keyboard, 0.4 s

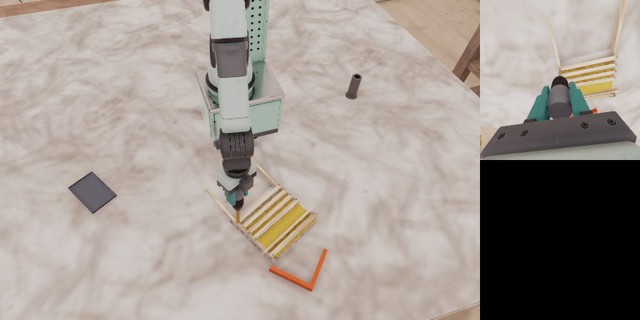R -7 820 529, 0 100 2, 74 -1 67, 36. Camera 1010, 0 78 62, 100 0 0

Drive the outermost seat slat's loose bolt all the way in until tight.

> d3 r6 w3 x36
